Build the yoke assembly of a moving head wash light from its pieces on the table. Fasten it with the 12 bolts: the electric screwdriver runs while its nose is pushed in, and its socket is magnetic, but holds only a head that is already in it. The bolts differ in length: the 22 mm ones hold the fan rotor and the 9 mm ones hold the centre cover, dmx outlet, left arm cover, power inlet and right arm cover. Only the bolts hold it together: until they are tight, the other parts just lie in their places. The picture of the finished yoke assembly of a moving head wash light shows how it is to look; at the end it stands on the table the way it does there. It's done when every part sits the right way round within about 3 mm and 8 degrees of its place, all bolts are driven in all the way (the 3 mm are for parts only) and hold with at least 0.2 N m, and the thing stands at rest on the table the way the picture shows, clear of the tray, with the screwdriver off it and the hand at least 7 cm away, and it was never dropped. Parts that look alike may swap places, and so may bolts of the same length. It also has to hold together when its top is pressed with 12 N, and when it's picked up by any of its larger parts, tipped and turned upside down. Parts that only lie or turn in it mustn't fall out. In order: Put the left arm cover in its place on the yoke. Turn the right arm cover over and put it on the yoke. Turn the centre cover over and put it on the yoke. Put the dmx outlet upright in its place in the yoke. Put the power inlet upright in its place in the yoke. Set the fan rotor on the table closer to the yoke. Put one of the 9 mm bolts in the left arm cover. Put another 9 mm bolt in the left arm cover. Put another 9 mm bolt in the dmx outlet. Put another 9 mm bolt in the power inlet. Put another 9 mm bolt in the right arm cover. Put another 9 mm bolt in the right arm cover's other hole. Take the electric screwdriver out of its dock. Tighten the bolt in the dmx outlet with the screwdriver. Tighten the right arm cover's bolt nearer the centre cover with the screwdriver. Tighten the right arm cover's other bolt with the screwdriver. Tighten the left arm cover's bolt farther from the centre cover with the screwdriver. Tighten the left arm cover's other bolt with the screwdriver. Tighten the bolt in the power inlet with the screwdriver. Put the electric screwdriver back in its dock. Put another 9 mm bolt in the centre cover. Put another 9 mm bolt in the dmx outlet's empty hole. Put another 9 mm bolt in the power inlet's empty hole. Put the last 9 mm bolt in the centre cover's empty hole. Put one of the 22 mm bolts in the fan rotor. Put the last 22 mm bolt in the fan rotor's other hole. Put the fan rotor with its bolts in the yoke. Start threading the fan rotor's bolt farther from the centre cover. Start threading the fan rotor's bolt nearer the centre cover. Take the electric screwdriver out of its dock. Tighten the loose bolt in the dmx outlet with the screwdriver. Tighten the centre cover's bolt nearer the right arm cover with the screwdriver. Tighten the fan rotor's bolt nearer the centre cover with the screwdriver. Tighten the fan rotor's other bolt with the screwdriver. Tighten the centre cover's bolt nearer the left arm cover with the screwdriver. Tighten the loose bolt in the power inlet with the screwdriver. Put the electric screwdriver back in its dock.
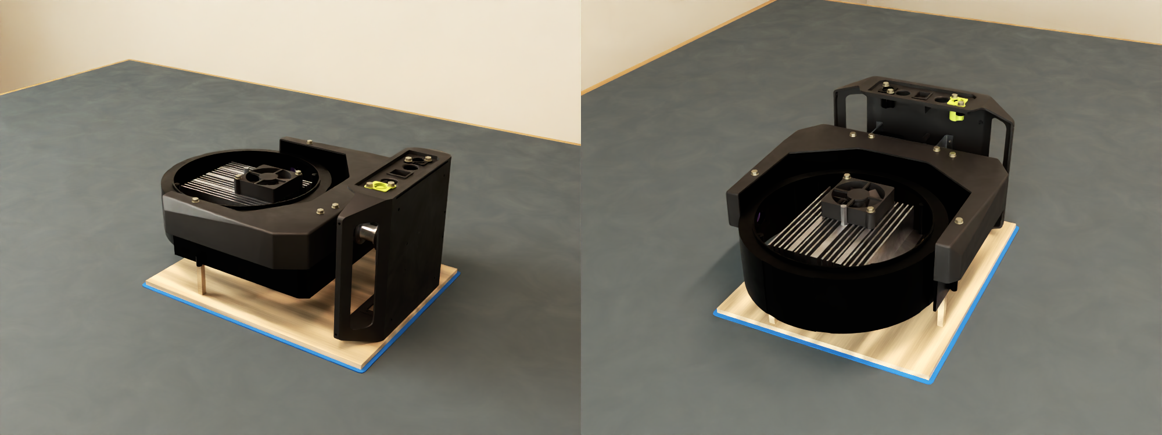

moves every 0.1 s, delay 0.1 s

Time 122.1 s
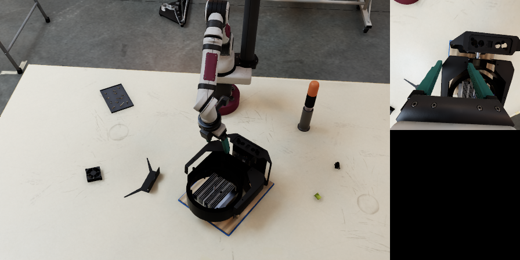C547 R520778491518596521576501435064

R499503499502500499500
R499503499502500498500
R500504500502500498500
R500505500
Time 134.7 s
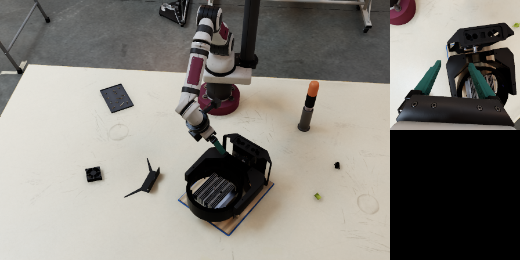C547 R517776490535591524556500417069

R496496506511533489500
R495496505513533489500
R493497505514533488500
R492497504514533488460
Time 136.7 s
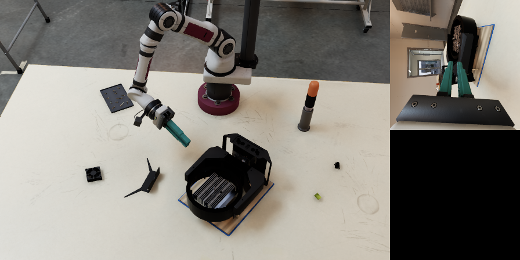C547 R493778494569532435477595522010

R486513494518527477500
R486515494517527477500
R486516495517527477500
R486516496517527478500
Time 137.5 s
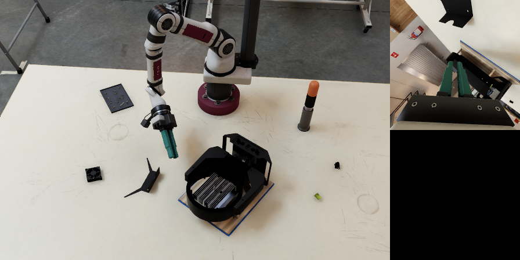C547 R483790490527539412566558547010

R487516505514530481500
R488515507513530483500
R488514510512531484500
R488513512511532484500
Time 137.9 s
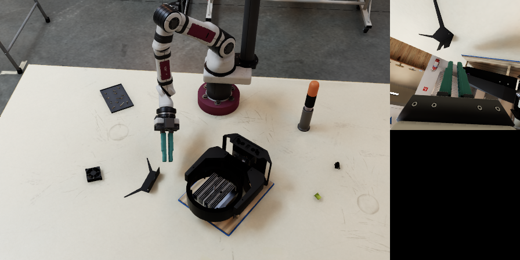C547 R478796491503553415594526520010

R489511513510532485500
R491510512508531487500
R493510505505521492500
R495510497502510497500
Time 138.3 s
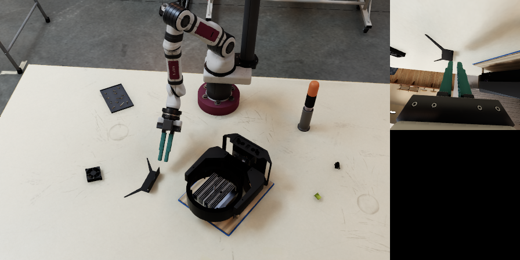C547 R473802496478569430596502472010

R497507495
hold
hold
hold
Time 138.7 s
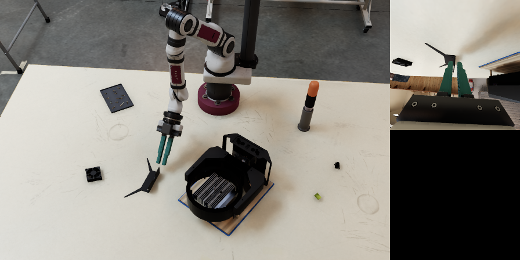C547 R472805495474570434593500464010

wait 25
R499501499
R498504495
R497508492
R497510490
R496510490
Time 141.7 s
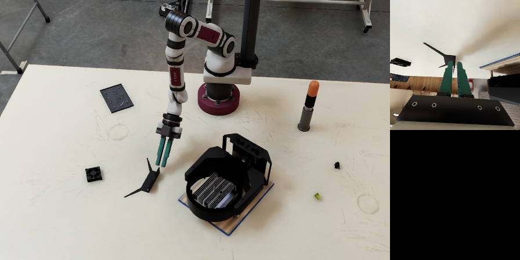C547 R471806493474570434593500464010

R497508493
R498505495
hold
R500501499
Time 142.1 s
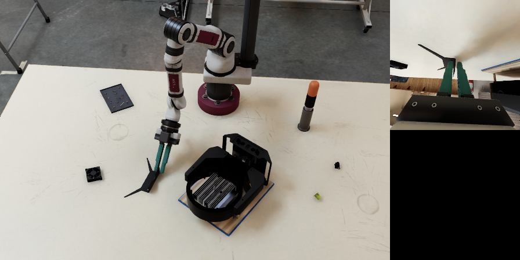C547 R470810490474570434593500464010

hold
R500500500500500500490
hold
hold
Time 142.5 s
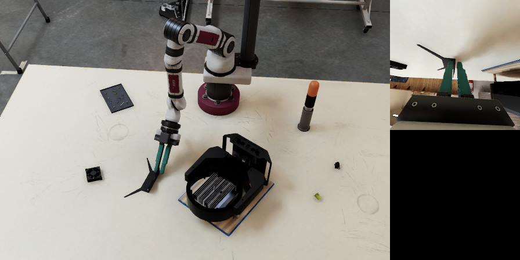C547 R470810489474570434593500464010

hold
hold
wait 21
R500500500500500499506
R500494500
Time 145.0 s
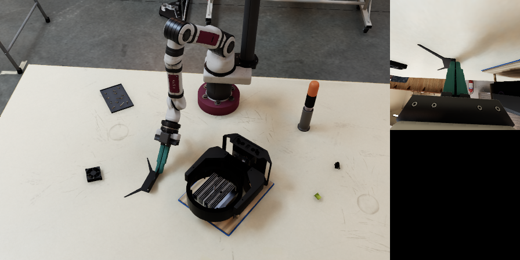C547 R470810489474570434593500464001

R500485500500500500500
R498484502499492504500
R495491505498481509500
R493496505496474513500
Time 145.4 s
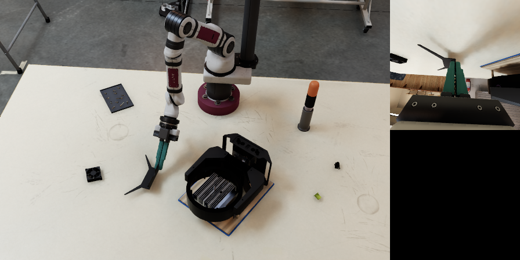C547 R469805490477569431596503471001

R494496502493471514500
R497493500490471515500
R500489499487472515500
R503485500484473515500
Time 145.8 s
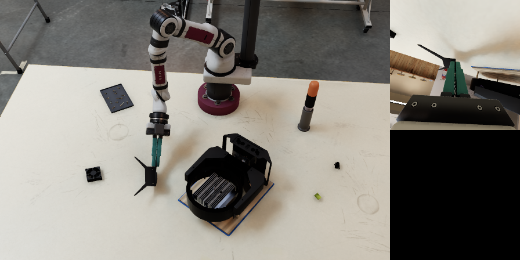C547 R467804492493559420598520506001

R505483502483474515500
R506481504482475516500
R507480506481475516500
R509480509480475515500
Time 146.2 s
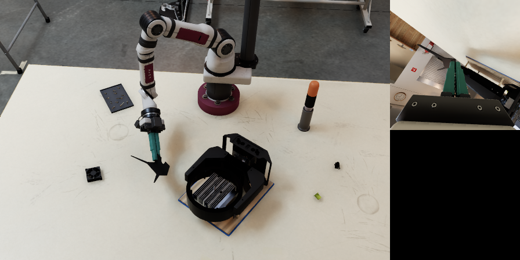C547 R468796493518537409579550535001

R510480513480476515500
R510481516480476516500
R510481519480476516500
R510483522480476515500
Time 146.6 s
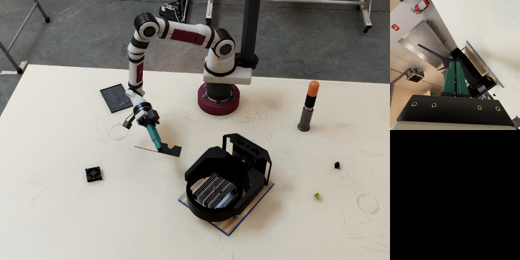C547 R471789499541519411554573541001

R510485524480476515500
R508488526481475516500
R506490527481475516500
R504492527481475516500
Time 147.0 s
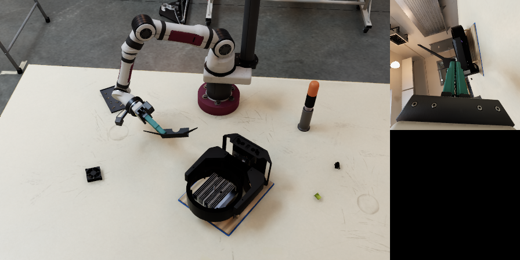C547 R474783509567509426522593530001

R503494526481475516500
R501496524482475516500
R499497522482475516500
R497498519482474516500
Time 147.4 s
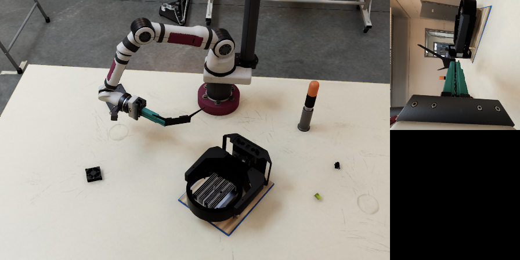C547 R473781521589511455488599502001

R496499517481474516500
R495500515481474515500
R494501514481474514500
R492502512481474513500
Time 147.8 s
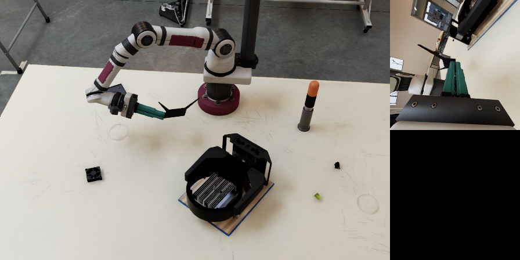C547 R471780527596525485472590468001

R491502511481473512500
R491501509481472510500
R490501508481472508500
R489501508481471506500
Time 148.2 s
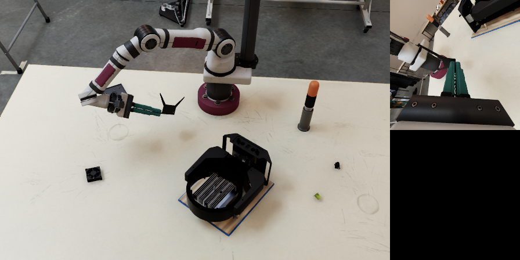C547 R467780531592538510476574438001

R488501508482471504500
R487501508483470502500
R486500508483470501500
R485500507484469499500
